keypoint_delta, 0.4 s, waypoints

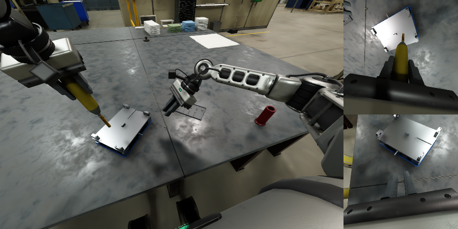R -20 349 346, -63 75 -21, -37 -6 93, 16. L -250 196 267, -4 95 30, -87 11 -47, 34. Base. Head -18 47. Camera 456, 0 73 68, 100 0 0

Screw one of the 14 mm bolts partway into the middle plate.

R549505538552539532545533511 L477517494505494509446506477 B500500500 E500500
